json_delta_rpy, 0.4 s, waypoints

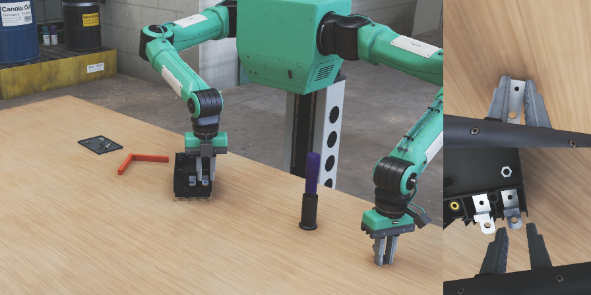R 592 138 846, -4 -2 -100, -72 69 1, 23. L 521 639 773, 0 0 -100, 88 -47 0, 17. Camera 1588 1117 1479, -68 -63 -37, -68 73 1

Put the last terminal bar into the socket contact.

{"right": {"position": {"x": -3.7, "y": -4.8, "z": 37.9}, "rotation": {"roll": 11.5, "pitch": 2.5, "yaw": 7.7}, "grip": 0.27}, "left": {"position": {"x": -7.1, "y": -9.3, "z": 21.5}, "rotation": {"roll": -1.1, "pitch": -0.9, "yaw": 0.8}, "grip": 0.00}}
